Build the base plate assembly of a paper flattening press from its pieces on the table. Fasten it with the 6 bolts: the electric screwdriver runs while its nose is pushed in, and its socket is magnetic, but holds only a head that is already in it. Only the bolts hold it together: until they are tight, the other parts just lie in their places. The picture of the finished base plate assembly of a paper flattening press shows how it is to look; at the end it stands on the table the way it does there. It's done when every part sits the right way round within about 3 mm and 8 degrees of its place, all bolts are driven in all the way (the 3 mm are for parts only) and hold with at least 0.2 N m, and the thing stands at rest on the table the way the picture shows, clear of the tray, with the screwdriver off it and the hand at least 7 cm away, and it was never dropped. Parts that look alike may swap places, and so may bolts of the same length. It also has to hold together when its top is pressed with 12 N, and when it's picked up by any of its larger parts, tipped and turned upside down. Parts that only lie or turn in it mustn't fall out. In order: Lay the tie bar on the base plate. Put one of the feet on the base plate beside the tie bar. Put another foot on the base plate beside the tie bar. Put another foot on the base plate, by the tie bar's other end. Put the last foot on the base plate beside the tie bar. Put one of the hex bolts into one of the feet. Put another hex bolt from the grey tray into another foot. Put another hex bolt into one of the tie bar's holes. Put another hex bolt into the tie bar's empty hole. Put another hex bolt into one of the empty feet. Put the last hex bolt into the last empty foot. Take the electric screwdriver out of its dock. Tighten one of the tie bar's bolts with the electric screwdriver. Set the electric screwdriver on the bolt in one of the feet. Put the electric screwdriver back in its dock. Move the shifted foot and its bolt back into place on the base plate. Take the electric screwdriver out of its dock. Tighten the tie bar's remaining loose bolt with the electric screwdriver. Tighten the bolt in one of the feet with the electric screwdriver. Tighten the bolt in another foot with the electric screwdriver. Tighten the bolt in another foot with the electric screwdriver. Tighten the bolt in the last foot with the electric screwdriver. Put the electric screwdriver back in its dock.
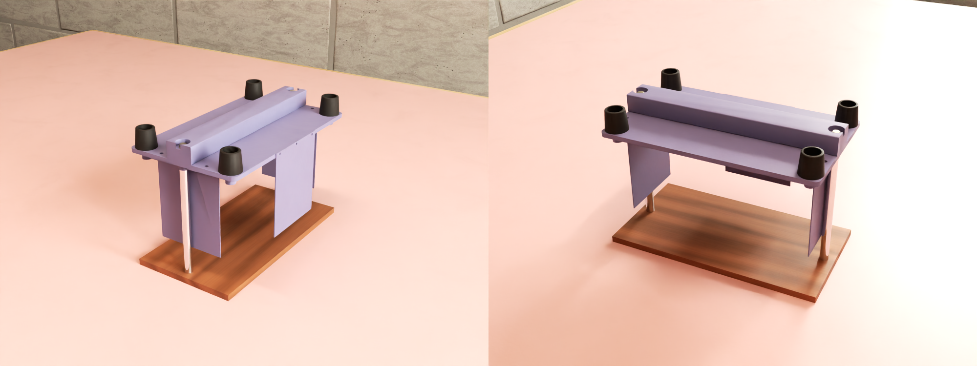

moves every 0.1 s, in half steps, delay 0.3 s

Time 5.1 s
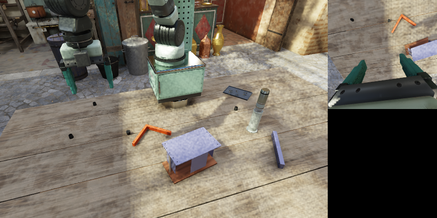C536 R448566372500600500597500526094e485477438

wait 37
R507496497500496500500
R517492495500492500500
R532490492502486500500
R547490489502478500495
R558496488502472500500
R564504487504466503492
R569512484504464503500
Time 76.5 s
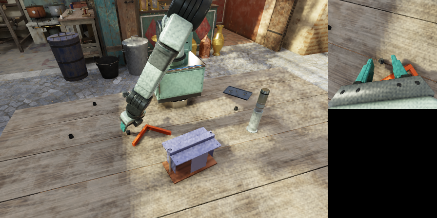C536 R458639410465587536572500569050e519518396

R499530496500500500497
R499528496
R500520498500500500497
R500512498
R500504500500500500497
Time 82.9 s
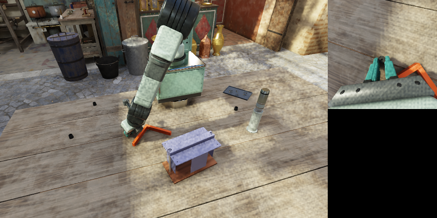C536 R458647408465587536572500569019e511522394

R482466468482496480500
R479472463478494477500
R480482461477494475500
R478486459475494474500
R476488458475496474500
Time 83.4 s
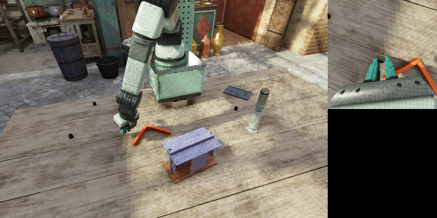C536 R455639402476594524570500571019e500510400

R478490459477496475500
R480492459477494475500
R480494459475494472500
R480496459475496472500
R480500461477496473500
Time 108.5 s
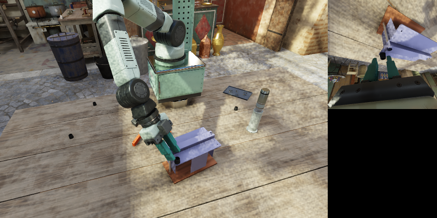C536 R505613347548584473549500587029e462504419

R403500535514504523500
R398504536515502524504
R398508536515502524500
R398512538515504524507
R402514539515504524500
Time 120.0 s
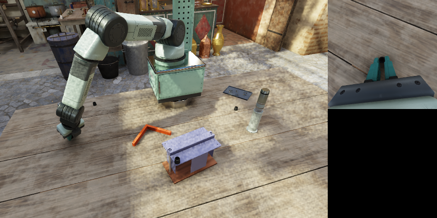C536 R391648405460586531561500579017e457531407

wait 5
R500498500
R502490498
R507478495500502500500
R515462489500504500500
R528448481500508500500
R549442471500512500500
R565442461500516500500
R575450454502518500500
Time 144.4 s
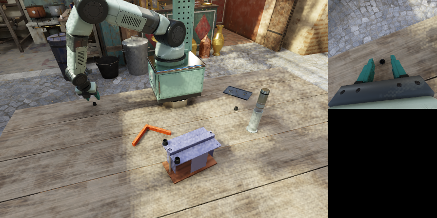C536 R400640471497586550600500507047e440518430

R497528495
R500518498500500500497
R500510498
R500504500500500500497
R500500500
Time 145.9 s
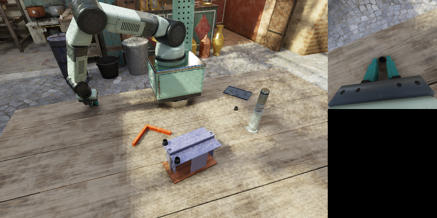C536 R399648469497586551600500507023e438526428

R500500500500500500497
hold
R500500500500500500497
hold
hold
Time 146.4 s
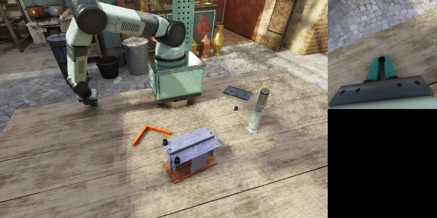C536 R399648469497586551600500507017e438526428

hold
hold
hold
hold
hold
Re493494513
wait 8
R500496500
R500490498
R504480493498502500500
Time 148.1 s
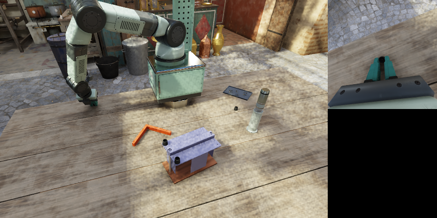C536 R399648469497586551600500507017e437525430

R510464482498504500500
R513454466500508500500
R516448442500512500500
R520450424500516500500
R524456413500518500500
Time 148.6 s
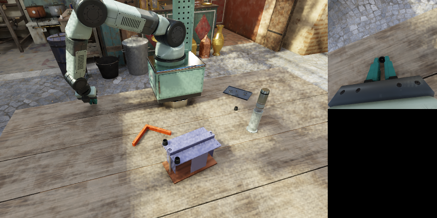C536 R401641465498587550600500503017e440518430

R528464406500520498500
R528470406500520498500
R528472406500520500500
R536478405500520500500
R544482405500520500500
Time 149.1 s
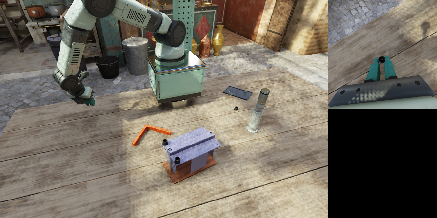C536 R408629441507587550599500486017e449512424

R553480413500520500500
R561476415500520500500
R563478421500520500500
R566482430500520498500
R572484431500520498500
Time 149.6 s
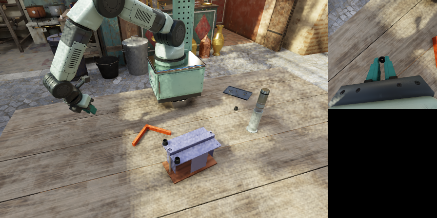C536 R419624418515587548595500469017e456512417

R573484436500522500500
R579482437498522500500
R582480442498520500500
R582478448500520500500
R585478454500522498500
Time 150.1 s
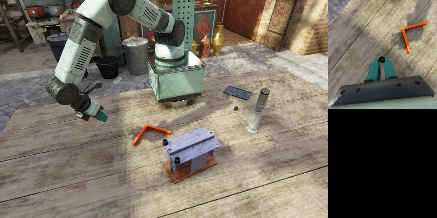C536 R441618397525587543586500449017e468509411

R591480458500522498500
R592482462500520500500
R597484465500522500500
R594486471500522500500
R597486475500522498500
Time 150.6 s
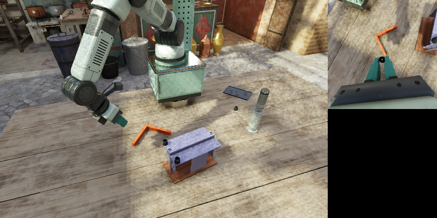C536 R463613386532587538576500435017e477505409

R598486480500522498500
R597488486500520500500
R600490490498522500500
R601492497498522500500
R598494500500522500500
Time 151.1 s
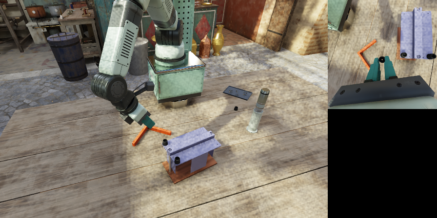C536 R492609378540587530559501419017e492497410

R601496505500522500500
R600502511500522500500
R592512519500520500500
R583520522500518498500
R568526518500516498500
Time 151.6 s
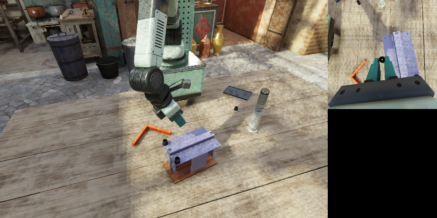C536 R518608379545587522543500410017e501492413

R546526514498510500500
R525520509498506500500
R511514504
hold
hold
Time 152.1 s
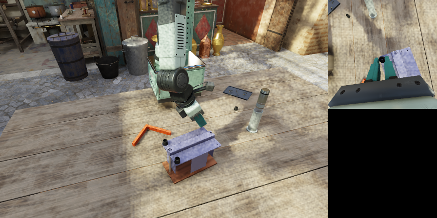C536 R536614384548587515529500404017e508491414

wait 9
R500502500
R500504500
R500506498
R500508500
R500510500
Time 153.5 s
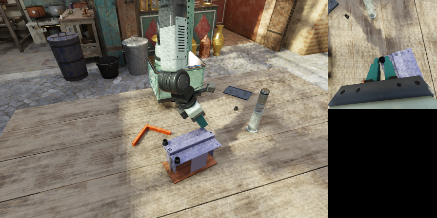C536 R536615384548587514529500404017e508492413

R498512500
R498510500
R500510500
R500510500
R500508500
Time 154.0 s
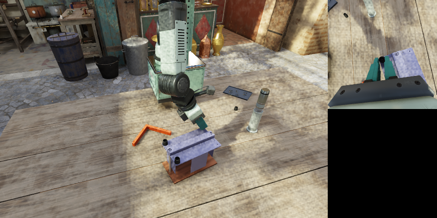C536 R536617384548587514529500404017e508493411

R500508500
R500506500
R500506498
R500500500
hold
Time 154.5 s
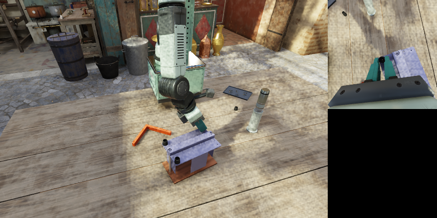C536 R536620384548587515529500404017e507495410

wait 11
R500500500500500500510
hold
hold
hold
hold
hold
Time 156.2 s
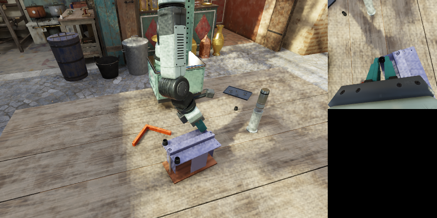C536 R536620384548587514529500404027e507495410

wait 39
R500498500
R500490500
R504480501500498500500
R515466507502496500500
R531458517502494500503
R552458527500490500500
R566468538500486500505
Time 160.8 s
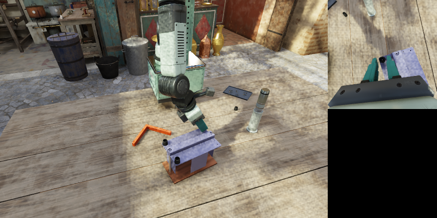C536 R537618384548587515530500405027e508494411

R578482545500482500500
R585498551500480500503
R588508557500480500500
R585514565500480500503
R574518567500482500500
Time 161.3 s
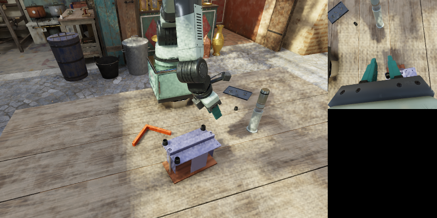C536 R554609393545587521542500409035e519486420

R569520572500482498503
R562522574500480498500
R559526578500480500503
R556530583500480500500
R550532584500482500503
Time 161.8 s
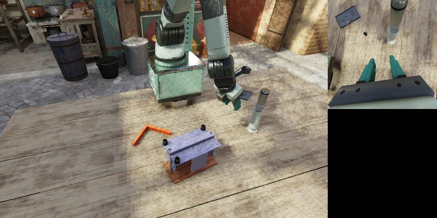C536 R573613410541587528556500417041e528488420

R543536587500482500500
R539542586500482500500
R534552583500484500500
R524558570500486500503
R516558552500488500500
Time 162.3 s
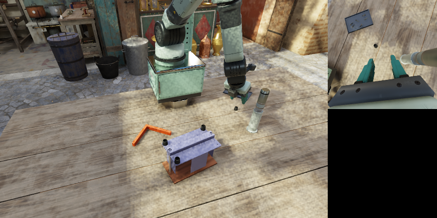C536 R589623435534587536572500431047e542496417

R511552535500492498500
R507536518
R503522507
R500510500500500500500
R500502498
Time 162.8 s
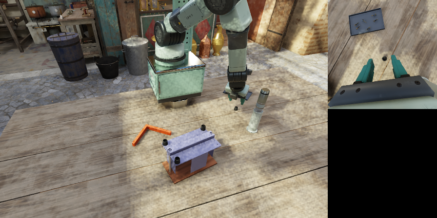C536 R594638450530587540579500439050e546515406

hold
hold
hold
hold
hold
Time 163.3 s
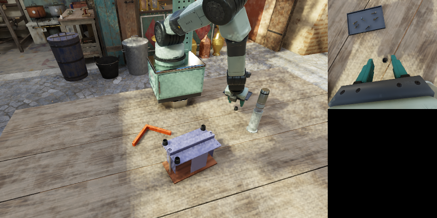C536 R595639451531587540579500439050e546516405

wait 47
R500502500500500500497
R500506498
R501512496
R503522496
R503530496500500500497
R501530496
R501526496500500500497
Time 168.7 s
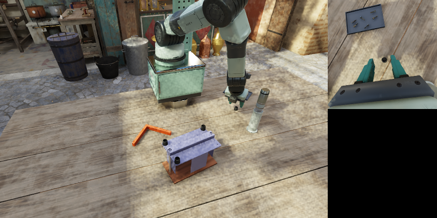C536 R595642450530587540579500439047e547519404

R500518498
R500510498500500500497
hold
R500502500500500500497
hold
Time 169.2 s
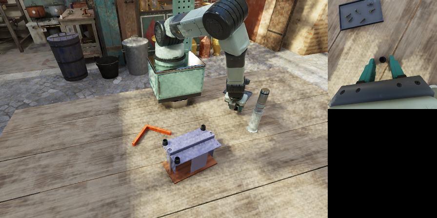C536 R595648449530586540579500439038e547526401

R500500500500500500497
hold
R500500500500500500497
hold
R500500500500500500497
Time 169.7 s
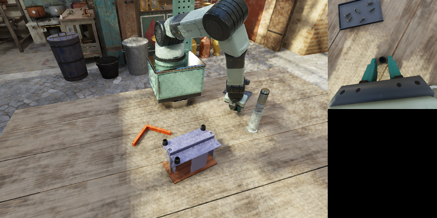C536 R595648449530586540579500439032e547526401

hold
R500500500500500500497
hold
R500500500500500500497
hold
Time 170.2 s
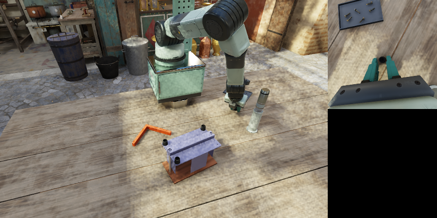C536 R595649449530586540579500439023e547526401

R500500500500500500497
hold
R500500500500500500497
hold
hold
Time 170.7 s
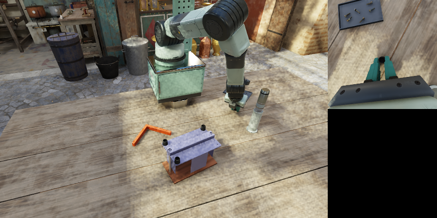C536 R595649449530586540579500439017e547526401

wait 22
R500496500
R500488500
R498476498
R498454498
R503430496498502500500
R504414493500504502500
R501406484500504500500
R497402473500506500500
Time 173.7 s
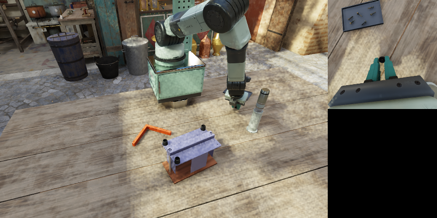C536 R595643449531586540579500439017e547519404

R492408461502510500500
R494408450502512500500
R494416441500514500500
R492422433500516500500
R486432430500518500500
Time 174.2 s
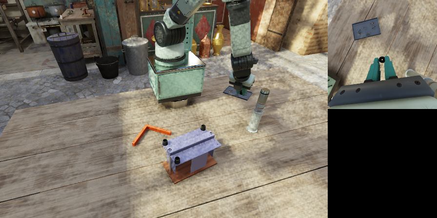C536 R594615441533587537575500433017e543487429

R482436421500520500500
R478444418500522500500
R473456415500522500500
R467466415500522500500
R454474415500524500500
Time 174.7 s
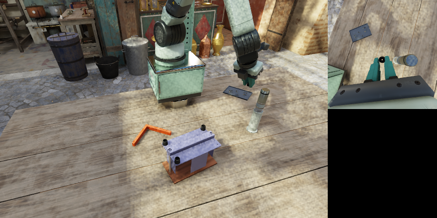C536 R592596424539587532564500423017e536478438

R445484421500524500500
R436492425500524500500
R431498430500524500500
R428506426500526502500
R436514427500524502500
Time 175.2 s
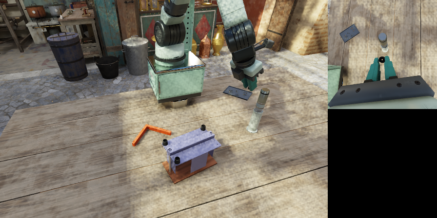C536 R580587401545587522545500411017e528476437

R441526428500522500500
R445536431500520500500
R444544435500520500500
R443554441498518500500
R449566449498514500500
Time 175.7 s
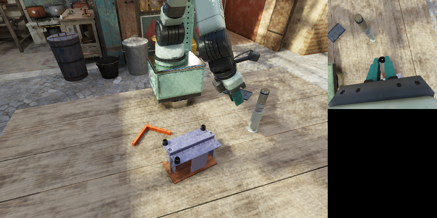C536 R562590381548587512523500403017e522480429

R463570460500510500500
R475566474500508500500
R483556484
R491536492
R496522497
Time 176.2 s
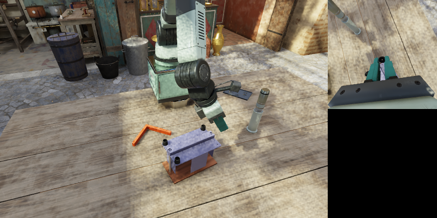C536 R549606366550587505509500400017e517491414

hold
R500502502500502502500
hold
R500498500500500500500
hold
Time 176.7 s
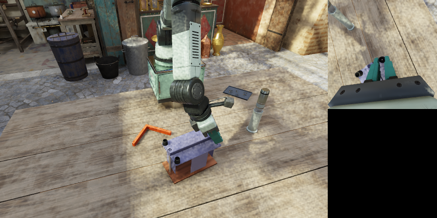C536 R546615364550587504507500400017e516497408

R500500500
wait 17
R500502500
R500506500
R500508500
R500510500
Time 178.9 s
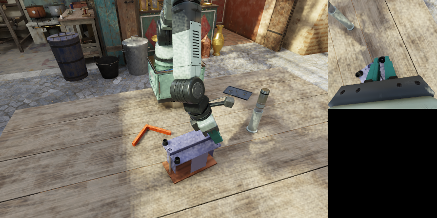C536 R546615364550587503507500400017e516497409

R500510500
R500510500
R500510500
R500510502
R498510502
